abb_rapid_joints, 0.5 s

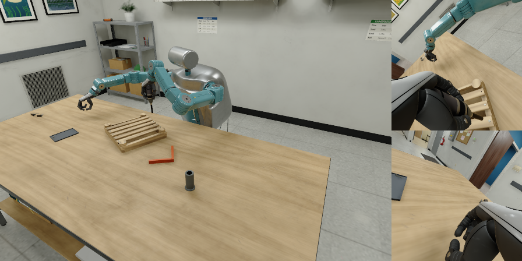R joints 104 58 -82 62 68 -49 46, 741 -502 51, 21 16 -96, 85 -52 10, 1, tips 18 35 106, 19 58 107, 6 44 74. L joints 112 15 -55 106 91 -96 22, 458 -16 221, -4 11 -99, -35 93 12, 25, tips 18 -28 123, 24 -68 124, 5 -69 124. Torso joints 103. Base. Camera 1131 1242 761, -55 -67 -49, -77 64 -2
T_ROB_R: MoveAbsJ [104.1,58.2,-82.3,62.5,67.8,-49.4,46.4], vmax, fine, tool0;
T_ROB_R: g_MoveTo 0.6;
T_ROB_R: Set_thumb [17.7,35.4,106.1];
T_ROB_R: Set_index [18.6,58.4,107.5];
T_ROB_R: Set_middle [6.4,43.6,74.1];
T_ROB_L: MoveAbsJ [112.4,14.6,-54.5,105.6,90.8,-96.3,21.7], vmax, fine, tool0;
T_ROB_L: g_MoveTo 25.3;
T_ROB_L: Set_thumb [17.8,-28.0,122.9];
T_ROB_L: Set_index [23.8,-67.9,124.4];
T_ROB_L: Set_middle [4.8,-68.9,124.1];
Set_torso [103.2];
Set_base [0.0,0.0,0.0];

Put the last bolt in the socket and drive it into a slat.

T_ROB_R: MoveAbsJ [104.0,58.2,-82.2,62.4,67.8,-49.3,46.4], vmax, fine, tool0;
T_ROB_R: g_MoveTo 0.8;
T_ROB_R: Set_index [18.6,58.4,107.4];
T_ROB_R: Set_middle [6.4,44.0,74.3];
T_ROB_L: MoveAbsJ [113.3,14.2,-54.1,104.5,91.3,-96.9,21.6], vmax, fine, tool0;
T_ROB_L: g_MoveTo 10.0;
T_ROB_L: Set_thumb [19.0,-57.0,110.9];
T_ROB_L: Set_index [21.5,-52.6,119.5];
T_ROB_L: Set_middle [4.9,-53.8,117.4];
Set_base [0.0,-0.6,0.1];
